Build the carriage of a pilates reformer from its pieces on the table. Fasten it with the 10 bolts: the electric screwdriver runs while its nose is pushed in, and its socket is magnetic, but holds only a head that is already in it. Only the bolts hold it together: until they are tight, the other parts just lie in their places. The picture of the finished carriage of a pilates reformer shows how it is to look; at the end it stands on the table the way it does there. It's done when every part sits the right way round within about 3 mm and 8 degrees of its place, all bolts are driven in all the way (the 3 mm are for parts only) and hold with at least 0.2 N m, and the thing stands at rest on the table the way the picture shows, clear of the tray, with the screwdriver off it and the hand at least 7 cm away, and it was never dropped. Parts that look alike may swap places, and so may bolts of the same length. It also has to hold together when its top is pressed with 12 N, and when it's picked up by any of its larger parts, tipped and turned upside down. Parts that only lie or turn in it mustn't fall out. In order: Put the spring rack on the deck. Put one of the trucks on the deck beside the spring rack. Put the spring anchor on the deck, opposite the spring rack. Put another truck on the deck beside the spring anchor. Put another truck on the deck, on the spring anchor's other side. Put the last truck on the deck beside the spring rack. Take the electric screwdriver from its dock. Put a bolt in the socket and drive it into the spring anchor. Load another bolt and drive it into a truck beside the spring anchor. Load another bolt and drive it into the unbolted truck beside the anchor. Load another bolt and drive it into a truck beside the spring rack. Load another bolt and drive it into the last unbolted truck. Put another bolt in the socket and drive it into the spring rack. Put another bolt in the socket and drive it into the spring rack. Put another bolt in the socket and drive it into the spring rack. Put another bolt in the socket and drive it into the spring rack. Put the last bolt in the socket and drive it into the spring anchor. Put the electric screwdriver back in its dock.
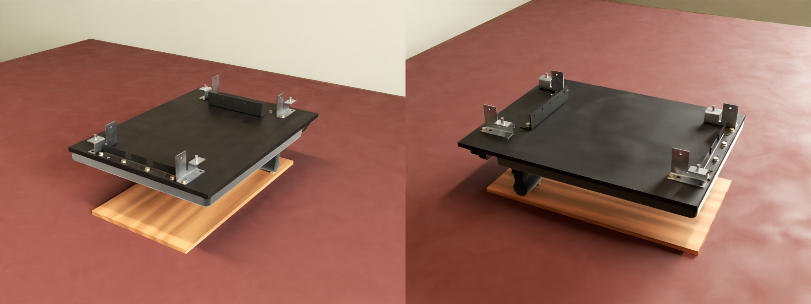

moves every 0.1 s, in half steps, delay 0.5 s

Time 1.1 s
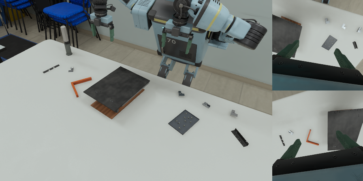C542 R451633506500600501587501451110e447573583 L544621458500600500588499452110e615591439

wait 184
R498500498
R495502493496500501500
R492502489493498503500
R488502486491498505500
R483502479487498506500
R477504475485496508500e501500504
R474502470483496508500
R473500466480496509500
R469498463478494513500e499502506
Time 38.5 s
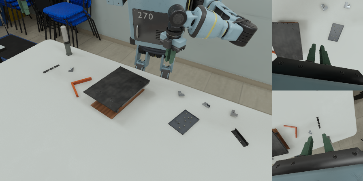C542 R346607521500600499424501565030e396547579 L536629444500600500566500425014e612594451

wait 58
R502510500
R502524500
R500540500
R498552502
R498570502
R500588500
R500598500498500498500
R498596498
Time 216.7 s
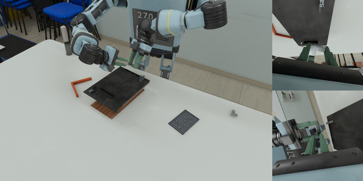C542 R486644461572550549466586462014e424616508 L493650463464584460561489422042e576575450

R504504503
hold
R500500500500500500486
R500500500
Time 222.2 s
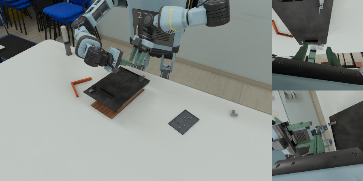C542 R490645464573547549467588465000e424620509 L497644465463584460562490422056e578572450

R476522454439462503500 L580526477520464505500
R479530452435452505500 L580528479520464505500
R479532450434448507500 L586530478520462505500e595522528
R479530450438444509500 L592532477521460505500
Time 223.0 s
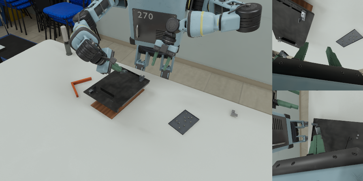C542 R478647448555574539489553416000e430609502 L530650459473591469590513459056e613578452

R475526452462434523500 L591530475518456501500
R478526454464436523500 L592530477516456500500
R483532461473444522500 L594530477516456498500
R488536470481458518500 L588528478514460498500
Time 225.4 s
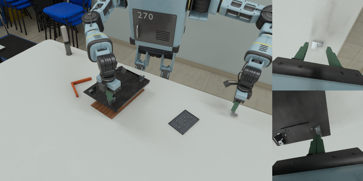C542 R467673423500600501579500439000e442607496 L633692432500600500547500588056e660592489

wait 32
R500502500
R500506498
R502510498502500500500
R504512499
R504512499
R500510500
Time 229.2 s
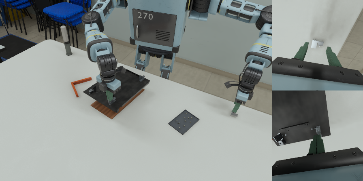C542 R467673423500600501579500439000e442607496 L634692432500600500547500588056e660592489

R498508502
R500506500500500498500
R500506500
hold
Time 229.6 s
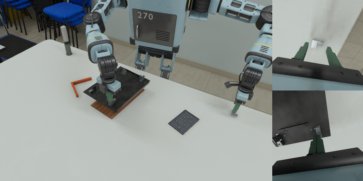C542 R467675423500600502579501439000e444608495 L634692432500600500547500588056e660592489

hold
hold
hold
hold
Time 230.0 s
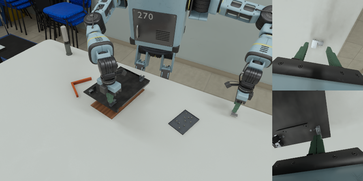C542 R467676423501600501579500439000e444609495 L634692432500600500547500588056e660592489

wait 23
R500504502
R499504504
R497504506 L500500500
R497504506
hold
R500504502
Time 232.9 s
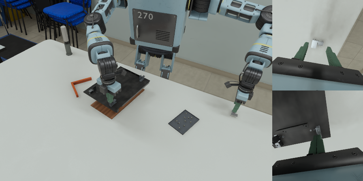C542 R467676423501600501579500439000e444609495 L634692432500600500547500588056e660592489

hold
hold
hold
hold
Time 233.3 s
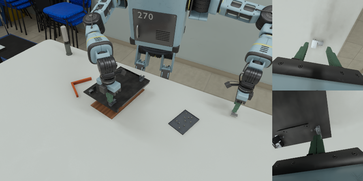C542 R467677424501600501579500439000e443609496 L634692432500600500547500588056e660592489

R500504502
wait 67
R500504500502500500514
R500504500502500500511 L500506500
L502516500
R500498500 L502526500
L502534500
L502538500
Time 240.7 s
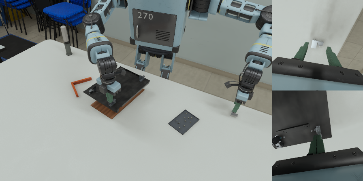C542 R467677424501600501579500439000e443609496 L634692432500600500547500588056e660592489

R498498500 L500536498
R498492500 L500528498
R500484500 L500520500
R500472500 L500512500
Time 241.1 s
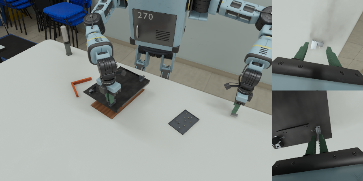C542 R467677424501600502579501439011e443609496 L634696432500600500547500588056e659593487

R500458500 L502506500500500500460
R498446498 L502502500500500500460
R500442498 L500500500500500500460
R500452500 L500500500500500500490
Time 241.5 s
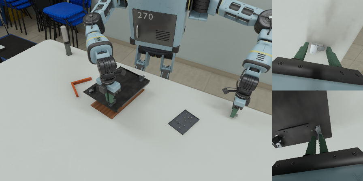C542 R466676424501600502579501439011e443609496 L635703432500600500547500588056e656595483

R502468502 L500500500500500500490
R500484502 L500500500500500500490
hold
hold
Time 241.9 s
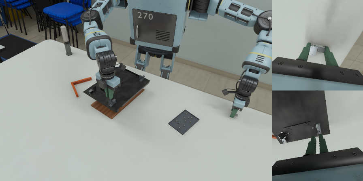C542 R466667423501600502579500439011e441604495 L635705432500600500547500588042e656596483

hold
R500500500
hold
hold
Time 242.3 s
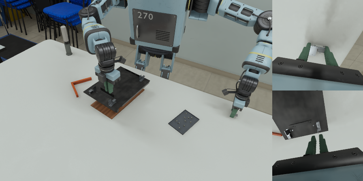C542 R467660424501600502579500439011e439601495 L635705432500600500547500588042e656596483

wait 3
R502498502500504500503 L500496500
R505494509498516500500 L500486500
R508490515498528500500 L500472500
R511486522498542500500 L500454500
R516480531496556497500 L496442501500498502500
R519474539494572497500 L485440504504492503500
R522470546495582495500 L469446508507482505500
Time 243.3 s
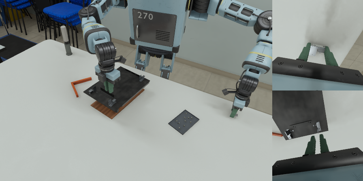C542 R467659424501600502578500437014e439601495 L635704432500600500547500588042e656596483

R524470546495588493500 L444454510513470510500
R524468546495592493500 L425462514516458512500
R524466546495592491500 L413468516522450513500
R522468546495588489500 L404474519526446514500
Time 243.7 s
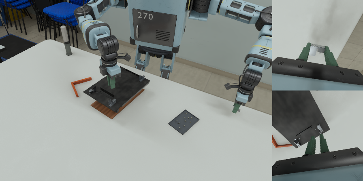C542 R470655430502600498550498413014e433601498 L634693432500600500546500589042e660593488

R520472543497582490500 L400474518529446512500
R520474541498578488500 L398472518529446510500e473494462
R524470542498582486500 L400472520531446509500
R524466546498588486500 L400474520533448507500
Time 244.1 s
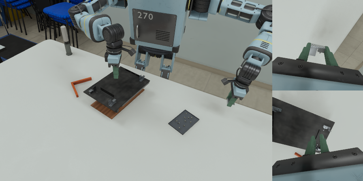C542 R475648440503600492485492401014e425601503 L621684435491599509521493597042e660591488

R524466546496588483500 L402476522536450505500
R522468544496586483500 L402474520538450503500
R521474539498582484500e493488503 L402474520540450500500
R521476539499576482500e494480501 L402474518541454498500
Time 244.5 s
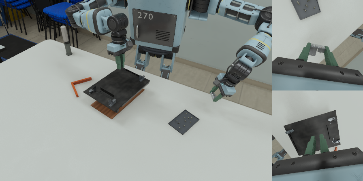C542 R480642449505599486430494429014e420602506 L599678439476594523482472594042e655591481

R524472544499580480500 L401472516543456498500
R524472544499582478500e503494496 L401472516545456496500e453502461
R523480538499574480500e498478498 L403468516545458494500
R516496527498560484500e494470499 L403468516546460492500
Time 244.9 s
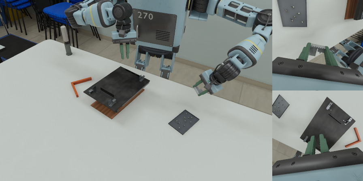C542 R485634459506598480401503487014e418603508 L577672444462585536450448569042e648592473

R512518512500540488500e494480501 L403468516550462491500
R510532501501522492500 L403470516552466491500
R505534495501510496500 L401470514552468489500
R503534492 L403472516552470487500
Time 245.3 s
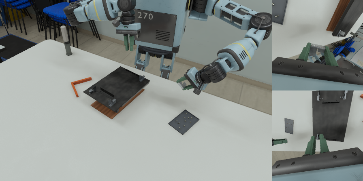C542 R490629468507596474412518545014e418600508 L555666448450572548431433529042e638592465

R501526492 L404470519552472487500
R501518494 L406468519554474488500
L406470519555478486500
R500502500 L410474519550482487500e434514484
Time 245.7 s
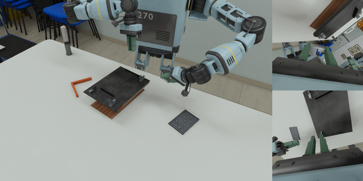C542 R493633471507596472429525566014e417597508 L533659452440556557425437483042e627594457

L420482523540486490500
L432492527527490492500
L447500531515494496500
L462504529506498499500
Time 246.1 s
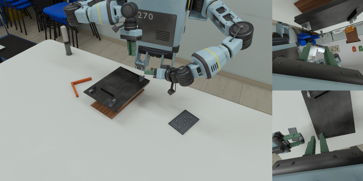C542 R493638469507596472430525566014e417601508 L512652456432537564426460445042e613598452

L475506523
L486506514
hold
L500500502
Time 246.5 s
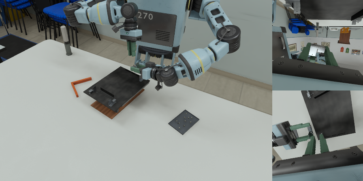C542 R493638469507596472429525566014e417601508 L495649461429525566430483431042e600601450

L500500500
hold
hold
hold
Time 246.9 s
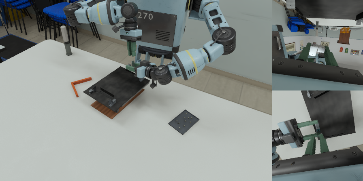C542 R493638469507596472429525566014e417601508 L490650465429524566430484430042e596603450

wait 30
R500502500
R500506498498500500500
R501512496
R501518494498502498500
R501522492499502496500
R501528492498502498500
R503528492
R503524494498500500500
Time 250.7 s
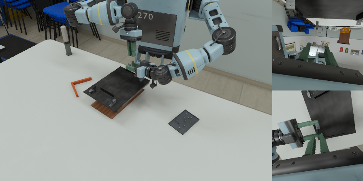C542 R493639469507595471429525566014e417601508 L490650465429524566430484430042e595604450

R501516496
R500508498
R500504498
hold
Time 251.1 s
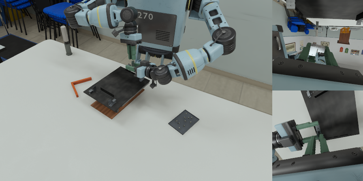C542 R493643467508595470431527567014e417605509 L490650465429524566430484430042e595604450

hold
R500498500500500498486
hold
R500500500500500500500
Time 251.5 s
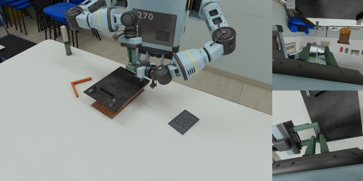C542 R493647467509595469431528567014e417607509 L490650465429524566430484430042e595604450

hold
hold
hold
hold
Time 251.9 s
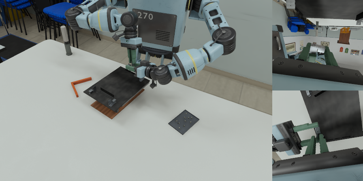C542 R494647466509595469431528567006e417607510 L490650465429524566430484430042e595604450

hold
hold
hold
hold
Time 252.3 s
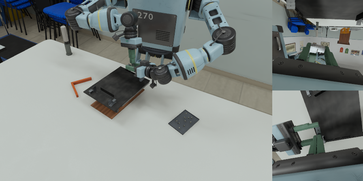C542 R494647466509595470431528567000e417607509 L490650466429525566430484431042e595603450

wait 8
L500498500502500500514
hold
hold
hold
hold
hold
hold
L503500496
L505500495
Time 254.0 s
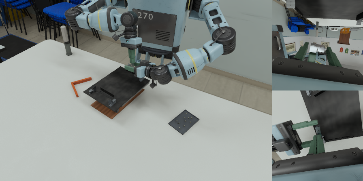C542 R494647466509595469431528567000e417607510 L490650465429525566430484430056e595603450

R500498500 L514496488
R500496500 L525492477
R500484502 L541490469492502503500
R497474506 L551490467481504503500
R494462513 L563494469465510507500
R493456521502498502500e492468499 L572500474446518508500
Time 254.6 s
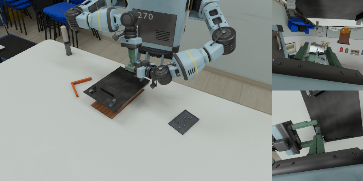C542 R494647466509595469431528567000e417607510 L491650465429524566430484430056e596603450

R489472533508498503500 L572504478438524509500
R484500542512496504500 L568504479440528510500
R478530555515494506500 L572508480436534509500e541454512
R474548567519492509500 L576506479432540508500
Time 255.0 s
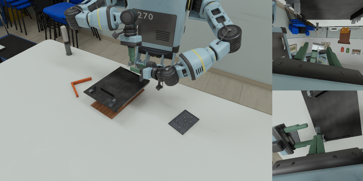C542 R493644467509595469431528567000e417605509 L499648459429528565429479433056e602600450

R471558573523490509500 L582504479432546506500
R471564575523490507500 L585506482435550503500
R477560563519492507500 L586500480437554501500
R485556550516494504500 L588498480440558497500
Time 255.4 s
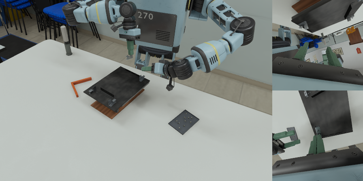C542 R491639474508596474429524566000e414601511 L515649454437550559423449461056e613591452

R491556537512494504500 L588500478445562492500
R494558525510496503500 L586500478449564489500e535472523
R496558516 L588500476451568487500
R497550506e498520512 L586498478456568484500
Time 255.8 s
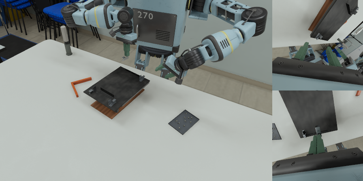C542 R485651489503599489424509564000e410607517 L533650449452575546423439518056e623582456

R500534500 L580494479462564480500
R500524498 L572498480469558479500
R500514500 L555500484478546483500
L536498491486530488500
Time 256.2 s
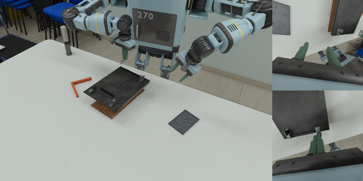C542 R482664498500600499421501561000e409613521 L552650444472592527443462573056e633576461

R500500500 L519498497493516493500
L506500499
hold
hold
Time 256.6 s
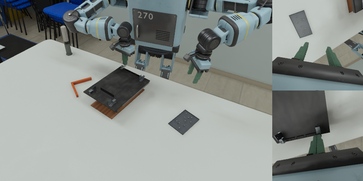C542 R482672499500600500421500561000e409617523 L570649439493600506484493598056e640574467

hold
hold
hold
hold
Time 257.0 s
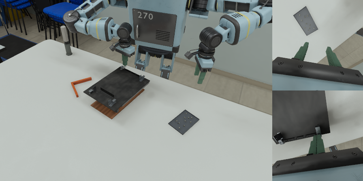C542 R482673499500600500421500561000e409617523 L575649438499600500498500600056e642574469

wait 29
R500504500
R498508500
R496510499
R496512497
R496512499
R498510500
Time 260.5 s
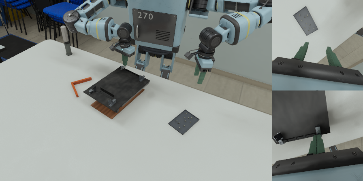C542 R482673499500600500421500561000e409617523 L574649438500600500498500600056e642574469

R500508500
R500506500
R500508500
hold
